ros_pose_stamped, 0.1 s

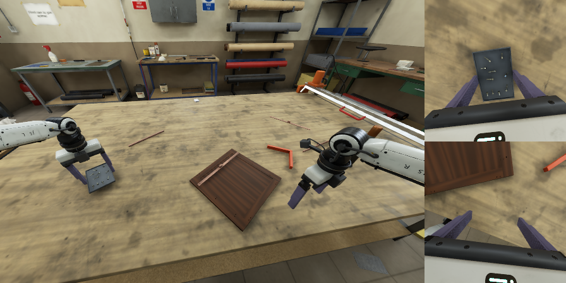R 496 -264 833, 0 0 -100, 59 -81 0, 128. L 453 600 797, 0 1 -100, 78 -62 -1, 96. Base. Camera 155 18 1314, 77 15 -62, 20 -98 0
right_pose: {position: {x: 0.4956, y: -0.2635, z: 0.8335}, orientation: {x: 0.950, y: 0.312, z: 0.000, w: 0.000}}
right_gripper: {position: 0.1280}
left_pose: {position: {x: 0.4528, y: 0.5996, z: 0.7966}, orientation: {x: -0.900, y: -0.435, z: -0.001, w: 0.004}}
left_gripper: {position: 0.0958}
base: {forward: 0.0000, left: 0.0000, turn_left: 0.000}

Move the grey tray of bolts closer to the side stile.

right_pose: {position: {x: 0.4956, y: -0.2639, z: 0.8347}, orientation: {x: 0.950, y: 0.312, z: 0.001, w: 0.000}}
left_pose: {position: {x: 0.4359, y: 0.5679, z: 0.8045}, orientation: {x: -0.902, y: -0.431, z: 0.002, w: -0.001}}
left_gripper: {position: 0.0857}
base: {forward: 0.0000, left: 0.0001, turn_left: 0.000}
